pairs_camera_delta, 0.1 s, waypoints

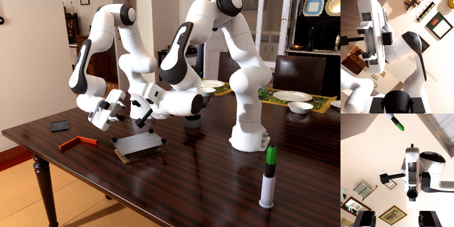R -226 -5 1251, 78 20 -60, 43 -87 26, 44. L -133 -46 1116, -81 -5 59, -48 -53 -70, 27. Camera 632, -2 -94 -35

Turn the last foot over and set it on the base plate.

R: position x=+0 y=+0 z=+0 rotation rx=+0.0 ry=-0.1 rz=-0.1 | L: position x=-10 y=+16 z=+27 rotation rx=+2.3 ry=+0.4 rz=+1.1 grip=-3
